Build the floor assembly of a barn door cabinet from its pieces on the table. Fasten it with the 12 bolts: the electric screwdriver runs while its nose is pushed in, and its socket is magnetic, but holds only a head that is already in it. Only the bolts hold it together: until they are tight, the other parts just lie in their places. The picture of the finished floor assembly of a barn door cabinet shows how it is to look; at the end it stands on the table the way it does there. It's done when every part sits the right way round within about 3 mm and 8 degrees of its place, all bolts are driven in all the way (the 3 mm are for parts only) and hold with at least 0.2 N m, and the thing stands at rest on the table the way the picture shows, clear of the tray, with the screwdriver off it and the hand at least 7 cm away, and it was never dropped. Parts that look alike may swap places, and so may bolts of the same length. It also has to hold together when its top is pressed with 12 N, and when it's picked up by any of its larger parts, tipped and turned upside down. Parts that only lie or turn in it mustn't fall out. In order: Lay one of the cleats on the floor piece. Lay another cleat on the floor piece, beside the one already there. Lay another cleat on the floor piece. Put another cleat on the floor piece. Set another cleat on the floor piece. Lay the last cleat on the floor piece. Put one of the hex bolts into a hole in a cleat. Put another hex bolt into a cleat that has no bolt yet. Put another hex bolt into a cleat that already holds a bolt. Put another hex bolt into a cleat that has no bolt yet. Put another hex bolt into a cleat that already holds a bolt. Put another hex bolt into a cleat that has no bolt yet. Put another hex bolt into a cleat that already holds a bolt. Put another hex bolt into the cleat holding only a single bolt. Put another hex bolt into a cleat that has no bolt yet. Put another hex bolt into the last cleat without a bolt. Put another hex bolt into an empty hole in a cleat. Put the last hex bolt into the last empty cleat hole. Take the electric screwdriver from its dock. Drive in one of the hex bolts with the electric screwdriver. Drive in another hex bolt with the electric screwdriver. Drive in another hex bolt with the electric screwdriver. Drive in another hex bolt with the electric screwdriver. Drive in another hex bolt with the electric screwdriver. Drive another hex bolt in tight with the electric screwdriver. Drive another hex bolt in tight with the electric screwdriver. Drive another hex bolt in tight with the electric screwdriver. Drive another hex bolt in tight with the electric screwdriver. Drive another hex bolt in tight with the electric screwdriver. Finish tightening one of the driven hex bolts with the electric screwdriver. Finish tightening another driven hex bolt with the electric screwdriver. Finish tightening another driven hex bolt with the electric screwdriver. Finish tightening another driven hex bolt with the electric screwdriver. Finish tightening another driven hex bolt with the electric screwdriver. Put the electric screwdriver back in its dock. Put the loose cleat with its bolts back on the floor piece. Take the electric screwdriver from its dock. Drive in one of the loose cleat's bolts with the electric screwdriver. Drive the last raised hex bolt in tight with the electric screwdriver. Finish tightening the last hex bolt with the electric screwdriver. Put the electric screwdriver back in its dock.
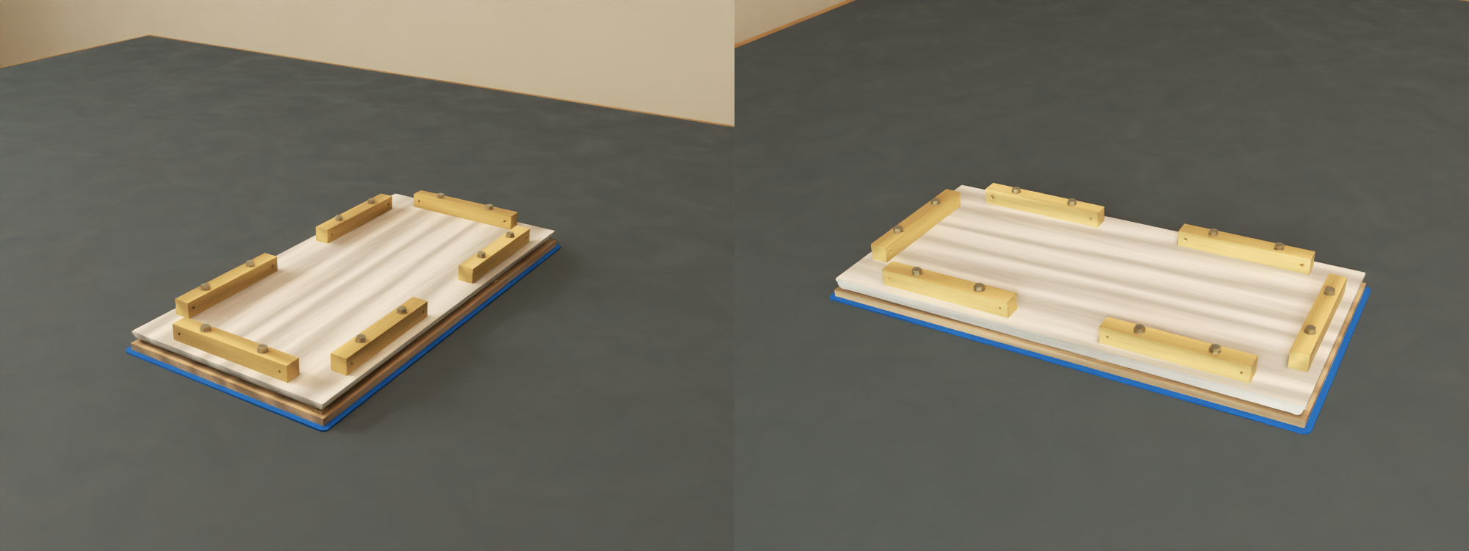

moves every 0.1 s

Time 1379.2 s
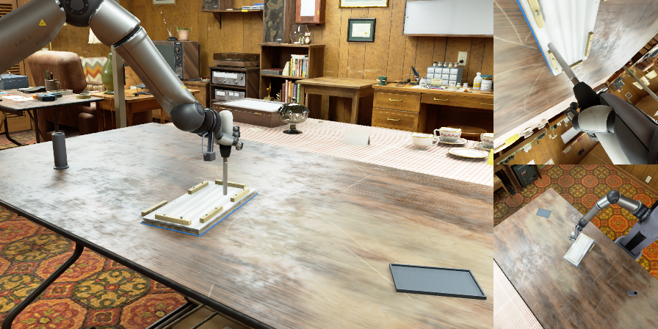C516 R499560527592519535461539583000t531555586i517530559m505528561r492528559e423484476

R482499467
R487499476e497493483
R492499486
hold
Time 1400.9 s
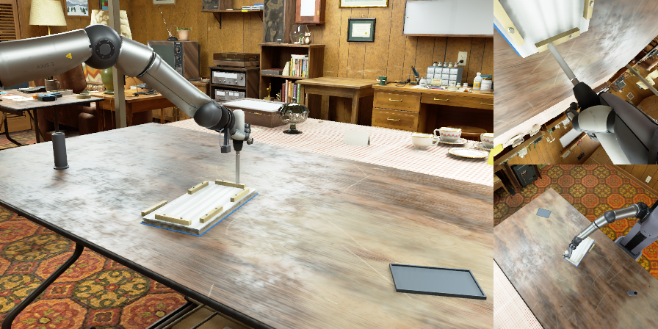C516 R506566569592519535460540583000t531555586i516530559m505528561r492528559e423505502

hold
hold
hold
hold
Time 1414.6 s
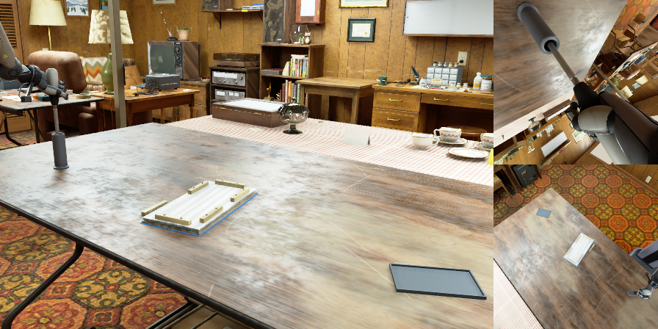C516 R362544623592518535460539583000t531555585i516530559m505528561r492528559e327466545

R499539500t497505498m500508482
R499541500
R498542500
R498537500e511527520
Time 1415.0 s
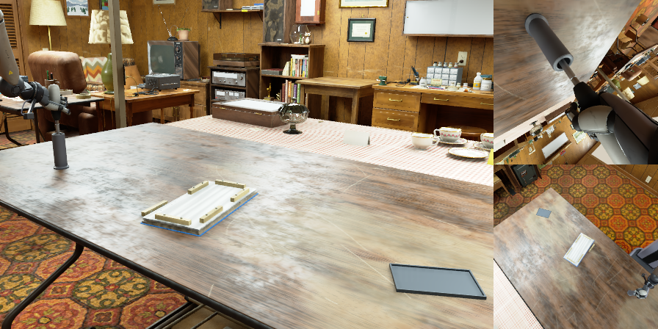C516 R363557623592518535460539583000t531555586i516530559m505528561r492528559e331474552

R498530500
R499519500
R499510499
hold
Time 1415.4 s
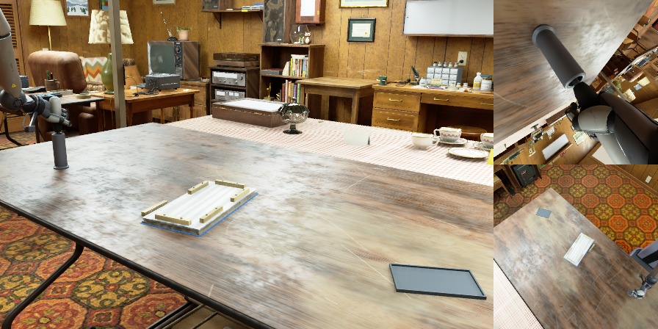C516 R362566623592518535460539583000t531555586i516530559m505528561r492528559e334480556

hold
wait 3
R499500499
R499501499
R499503499
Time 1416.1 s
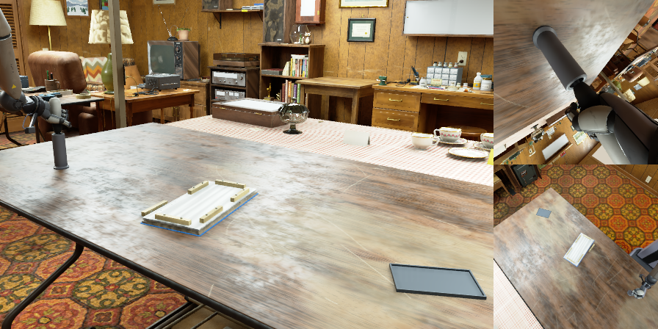C516 R362567623592518535460539583000t531555586i516530559m505528561r492528559e334481556

R500504500i501508487
R500506500
R500506500
R499506500t498505496
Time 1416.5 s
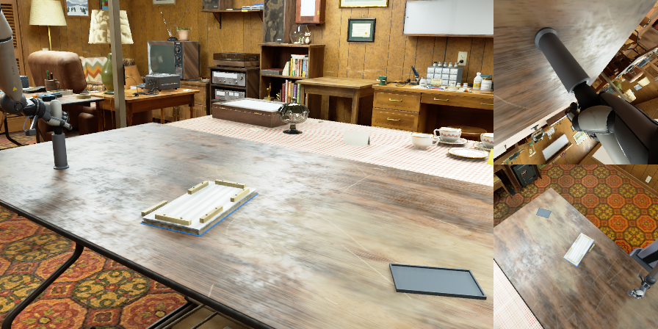C516 R363569623592518535460539583000t531555586i517530559m505528561r492528559e334482557

R499506500
R499506500
R499497500
R500495499t498505498
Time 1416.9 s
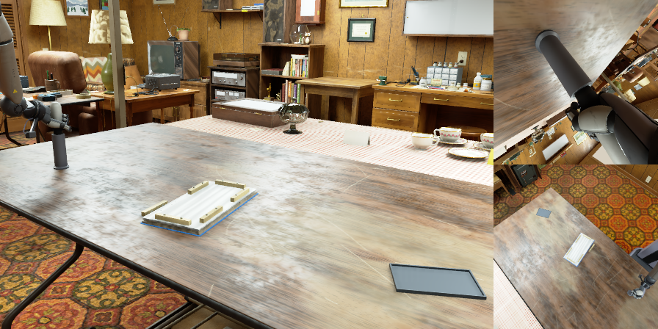C516 R362570623592519535460539583000t531555584i517530559m505528561r492528559e334483558

hold
hold
hold
hold
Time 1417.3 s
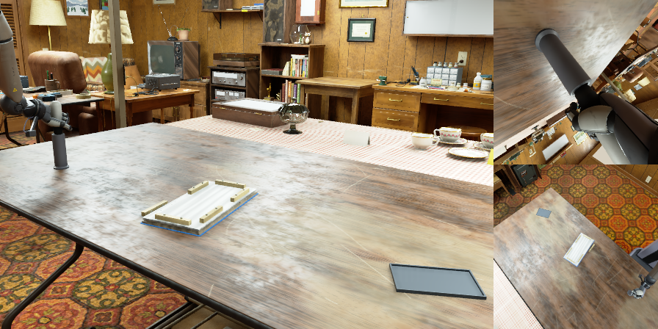C516 R363569623592518535460539583000t531555586i517530559m505528561r492528559e334482557

R499499500t499500500i500503496m500504494r500502493
R499499500500500500500t498493507i500500509m500504499r500502494
Rt496479516i501509532m500509519r499501506
Rt488456519i502535545m499527537r498515531
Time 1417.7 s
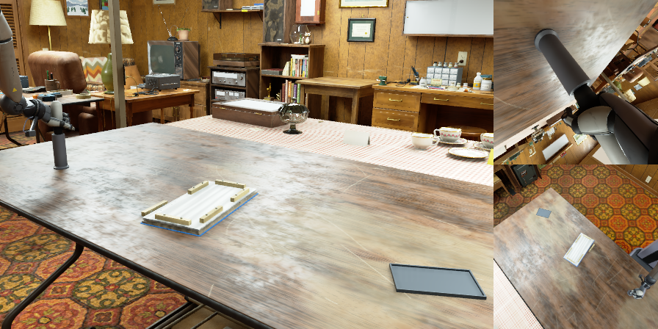C516 R362569623592518535460539583000t531545594i517530572m505530567r492529562e334483558

Rt487453512i502557533m499552539r497546541
Rt487461503i500544513r498556532
Rt493476497i499525498m500534506
Rt494482495i499510497m500515499r501518500
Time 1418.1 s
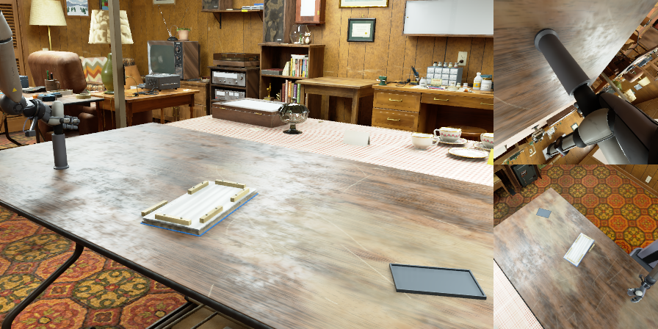C516 R362569624592518535460539583078t516494605i518585606m504584606r489583604e334483558

Rt493487495m500508499r500510498
Rt494490496
R495499498i500501500r500504499
R490499496t498498499
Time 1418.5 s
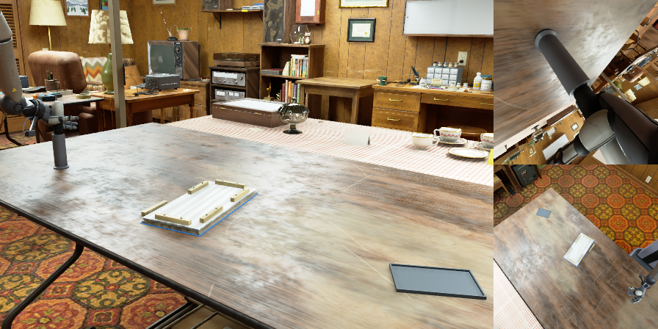C516 R362569623592518535460539583081t510482600i518590604m504589605r489590602e334482558

R479499492t499501500
R469499488t502505502
R461499484t503506503
R457499482t503505502e481494504
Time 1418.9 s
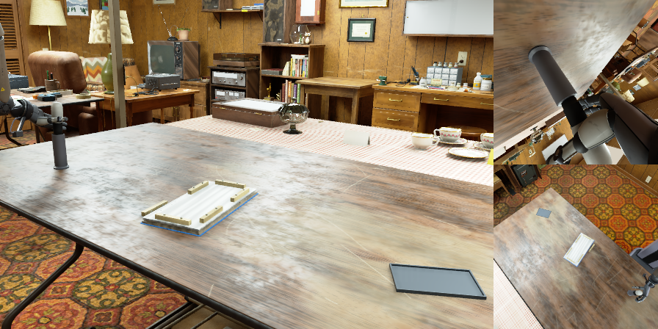C516 R353569620592519535460539583081t512487602i518589604m504589605r490590602e330481558

R457500482e485497504
R458500483e495501503
R465500486
R472500489e499503502
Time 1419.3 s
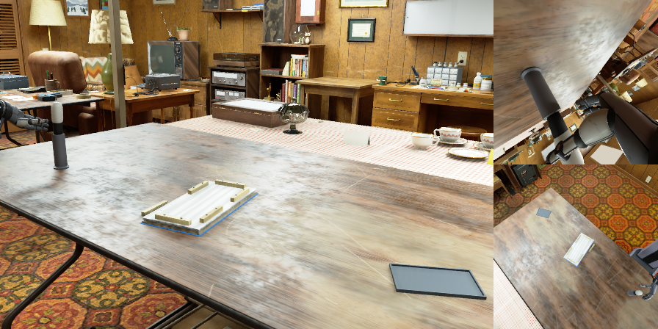C516 R340569615592519535460539583081t513489603i518589604m504589605r490590602e327480559

R482499493
R490499496
hold
hold
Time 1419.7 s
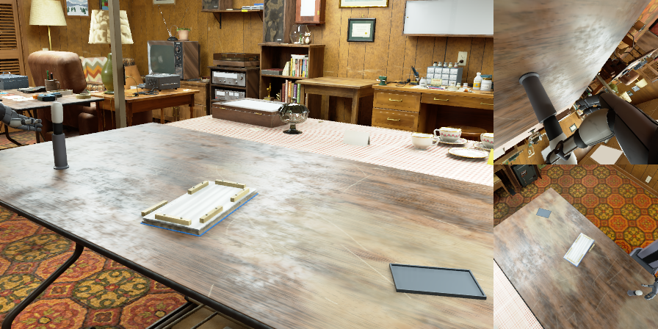C516 R337569613592519535460539583081t513489603i518589604m504589605r490590602e326481560

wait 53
R499497500
R499490500
R499477500
R500460500
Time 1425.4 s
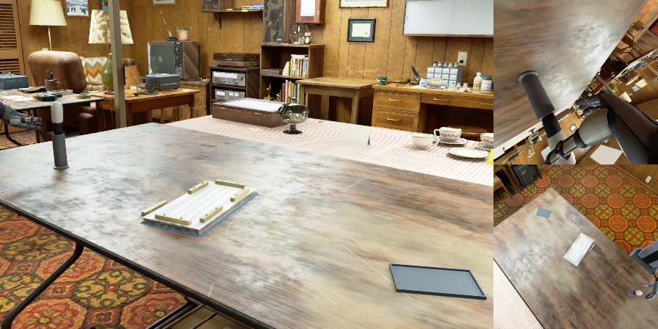C516 R337567614592519535460539583081t513489603i518589604m504589605r490590602e326479558

R500446500e499461463
R500436499
R499432499
R498430500e493461447
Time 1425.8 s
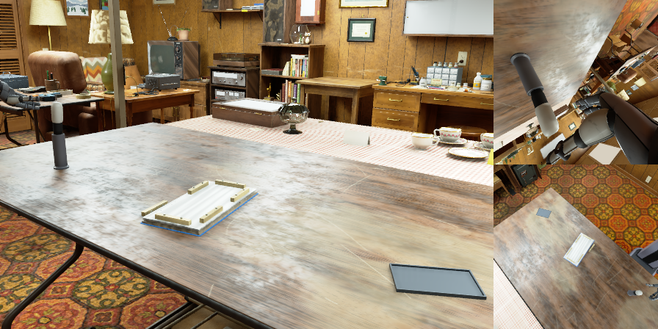C516 R337552614592519535460539583081t513489603i518589604m504589605r490590602e325466546

R498435500
R498447500
R499463500
R499479500
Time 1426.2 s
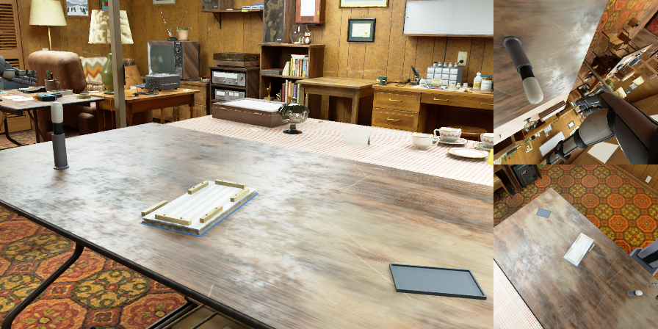C516 R337531613592519536460539583081t513489603i518589604m504589605r490590602e322457532

R500490501
hold
hold
hold
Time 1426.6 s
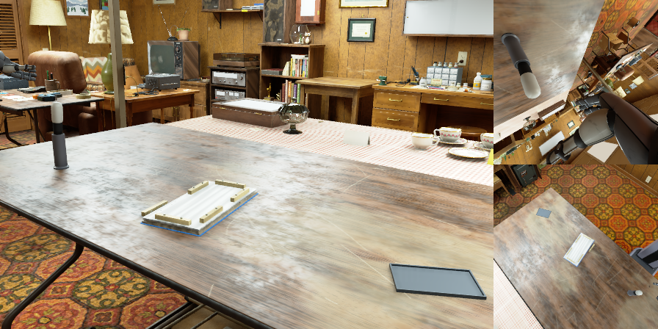C516 R337529614592519535460539583081t513489603i518589604m504589605r490590602e322456530

hold
B500498500
B499491500
B497480500
B495468500
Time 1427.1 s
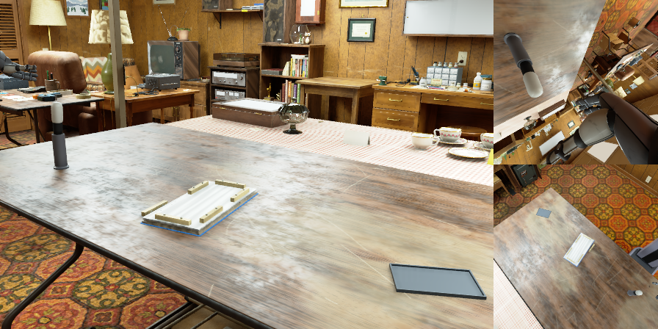C516 R339529612592518535460540583081t513489603i518589604m504589605r490590602e324456528

B493457499
B492448499
B491440499
B491435499
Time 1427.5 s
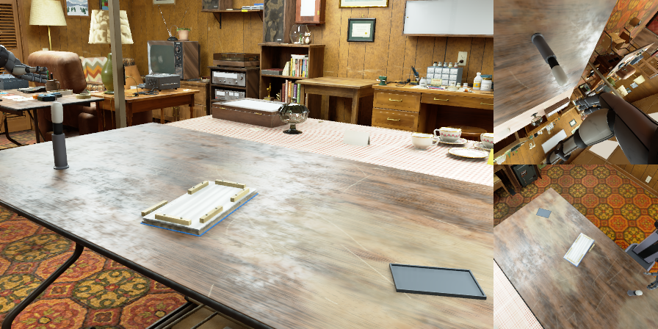C516 R354529596592518535460539583081t513489603i518589604m504589605r490590602e339456513

B490432499
B490432499
B490434499
B491439499
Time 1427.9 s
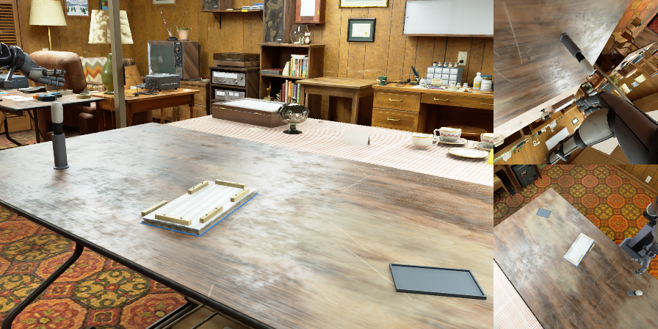C516 R375529576592519535460539583081t513489603i518589604m504589605r490590602e358456493

B492445500
B493453500
B495463500
B496474499
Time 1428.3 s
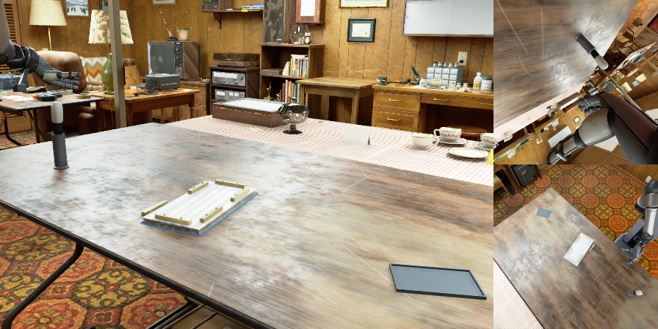C516 R389529561592519535460539583081t513489603i518589604m504589605r490590602e373456478

B498486500
hold
hold
hold
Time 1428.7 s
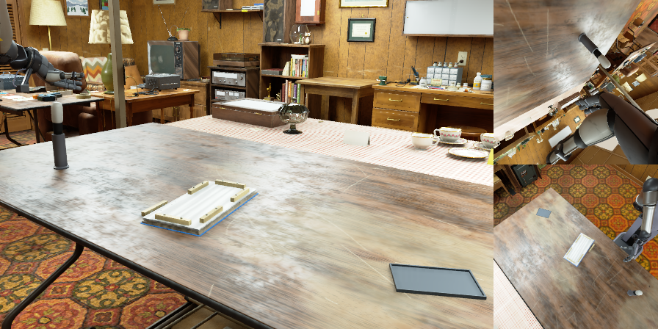C516 R391529559592518535461539583081t513489603i518589604m504589605r490590602e375456476

hold
hold
hold
hold
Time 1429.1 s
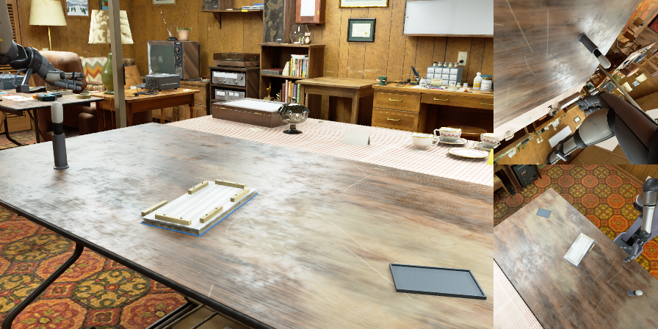C516 R391529559592519535461539583081t513489603i518589604m504589605r490590602e375456475

hold
hold
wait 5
Rt500502501i499496501m500498500
Rt501522501i497487503m500484498r500489501
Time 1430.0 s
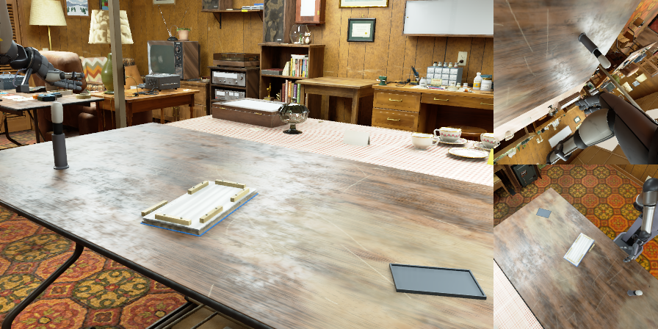C516 R391529559592519535461539583081t513491604i517586605m504588605r490589602e375456475

Rt503542488i496470504m500460486r500462494
Rt504542469i498462501m501453466r501449474
Rt504526466i500466497m502467462r502460459
Rt502509476i501480497m501487472r502481462
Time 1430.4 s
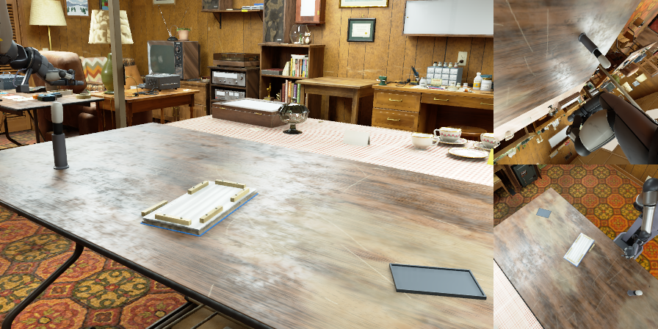C516 R391529559592519535461539583000t517537575i514544606m505538570r491535570e375456475

Rt500501490i500492498
Rt500500496i500498499m500499496
Rt500500497r500500497
hold
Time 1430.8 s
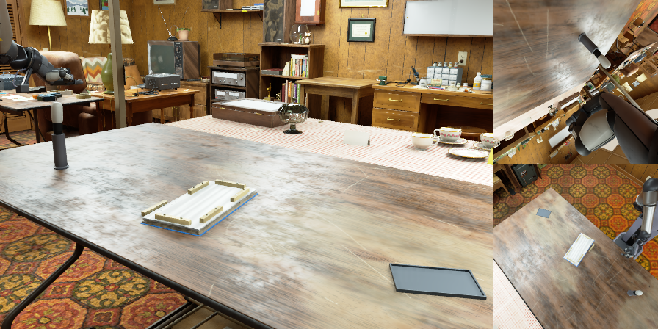C516 R391529559592519535461539583000t517537568i515540604m505536562r492533557e375456475

R500500500498501501500
R501500500496503502500
R503500499493507504500
R506501498490510507500
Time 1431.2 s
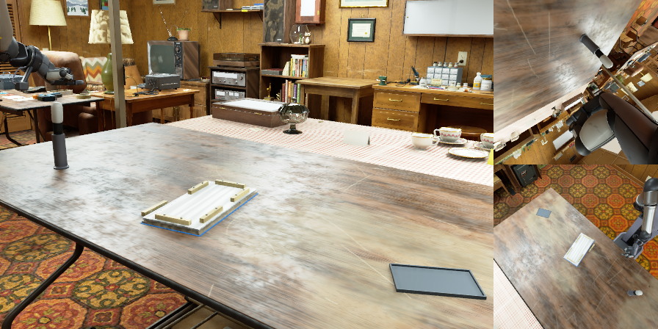C516 R392529558593522530463542583000t517537568i515540604m505536562r492533556e374456475

R510505497489513510500
R515509495488514512500
R519515492489515514500
R523519490489515515500
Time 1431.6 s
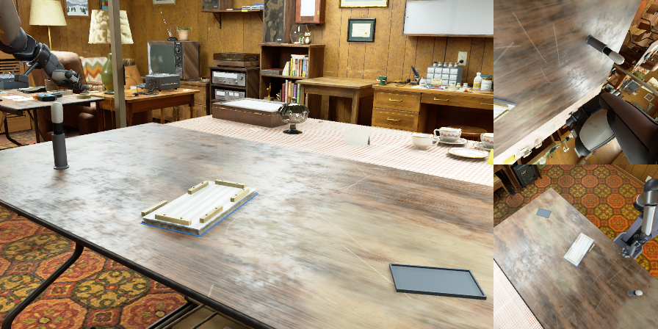C516 R397533556592537513470548582000t517537568i515540604m505536562r492533556e374456476

R527524488491515516500
R530526487492515517500
R532530484494516517500
R533532483496516518500
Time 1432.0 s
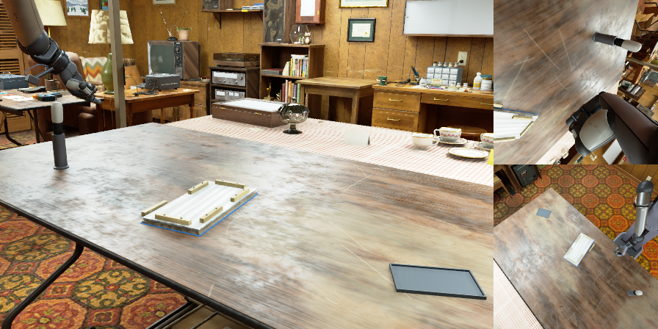C516 R406542551584553494474550583000t517537568i515540604m505536562r492533556e383459477

R534535481497516518500
R535537481499516518500
R535538481500516517500
R535537481502516517500
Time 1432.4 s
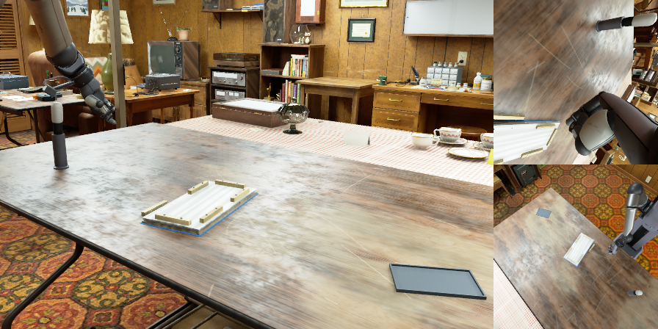C516 R416554545570568480480546586000t517537568i515540604m505536562r492533556e394465477

R535537482503516517500
R535536482504517517500
R535536482505517516500
R533536482506517516500
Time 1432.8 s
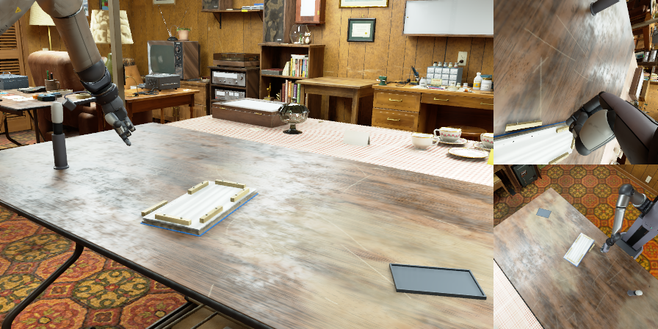C516 R427566539552581472488539591000t517537568i515540604m505536562r492533556e405472473

R531535482507517515500
R529534483508517514500
R528531483510517513500
R527529484511518513500e520522484
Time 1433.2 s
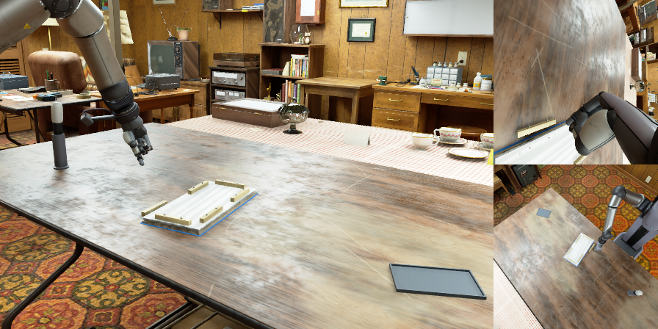C516 R435577533533590472500530595000t517537568i515540604m505536562r492533556e414481469

R525527484511518512500
R523525485511518511500
R520522487512518510500
R517520488513518510500
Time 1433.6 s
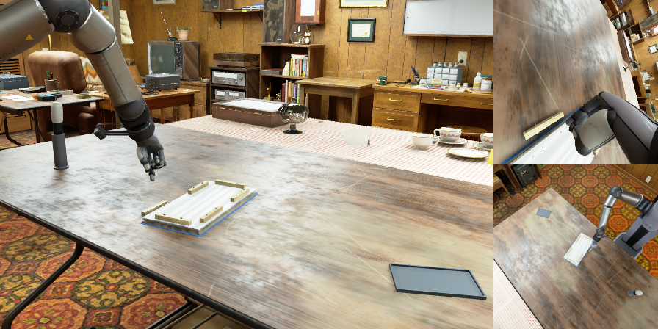C516 R442585529517596479516519597000t517537568i515540604m505536562r492533556e419487464

R515516490513518509500
R512514490513518508500
R509512492513517507500
R506510493513517507500
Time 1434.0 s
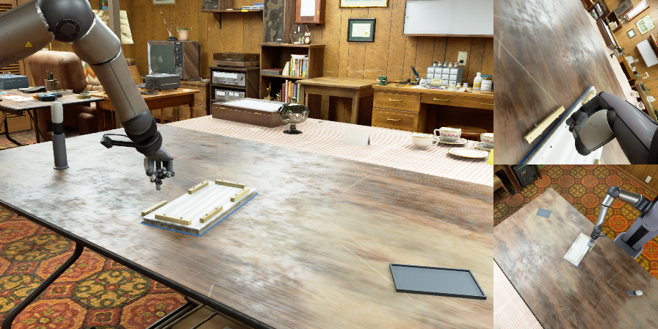C516 R446590527505599490533507594000t517537568i515540604m505536562r492533556e422490460

R504508495511514505500
R503505496509511504500
R502502498505507502500
R500500499503504501500
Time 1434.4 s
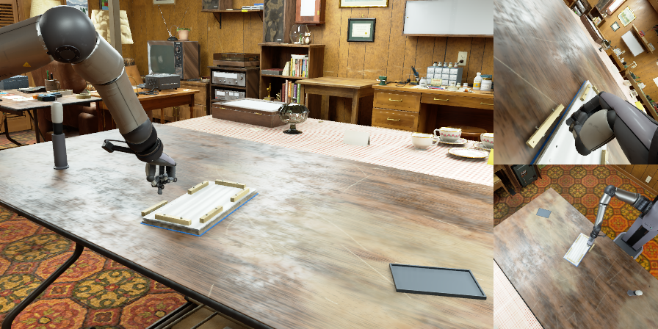C516 R447592526500600499544501590000t517537568i515540604m505536562r492533556e426498450

hold
hold
hold
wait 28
R499501500
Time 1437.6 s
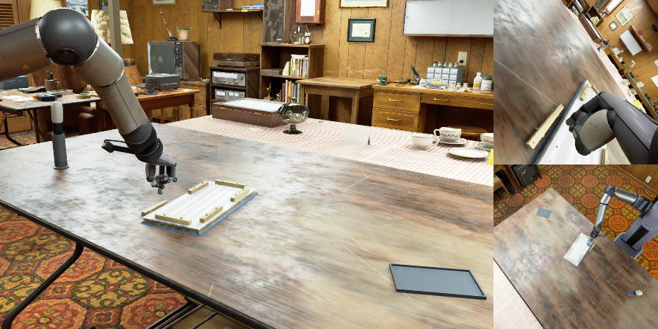C516 R447592526500600500544500590000t517537568i515540604m505536562r492533556e426499449

R498507501
R497513501
R497519501
R497521500
